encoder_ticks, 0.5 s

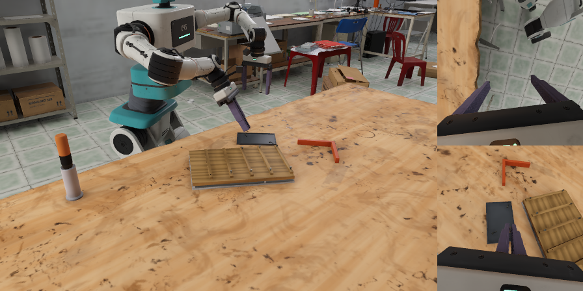R joints 85 42 -104 130 -137 82 93, 451 -148 62, 54 -3 -84, 2 -100 5, 6. L joints 103 67 -114 122 -92 77 -50, 376 299 62, 0 1 -100, -97 23 0, 116. Torso joints 302. Base. Camera 751 -1279 580, -30 84 -45, 94 34 0
3014,2529,867,3529,490,2986,3103,6,3222,2815,746,3431,996,2925,1478,116,302,0,0,2048

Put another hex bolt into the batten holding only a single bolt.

3115,2515,906,3276,961,3074,2675,0,3221,2815,746,3431,995,2924,1478,116,302,0,0,2048
